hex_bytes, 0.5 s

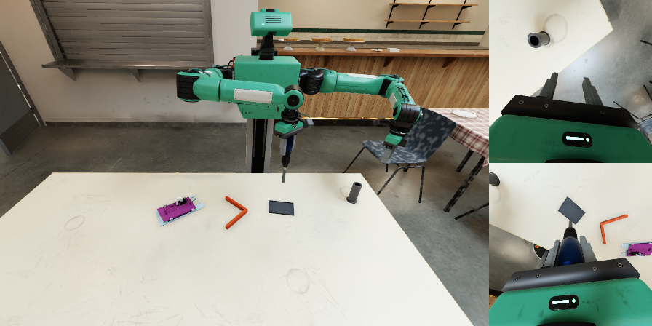R 173 450 754, 2 100 -3, -76 0 -65, 37. L 640 529 830, 0 100 0, 75 0 66, 50. Base. Camera 1510, 1 56 83, 100 -1 0

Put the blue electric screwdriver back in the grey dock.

8027FE800800800800FF77FE8028028008008008AC800E05809
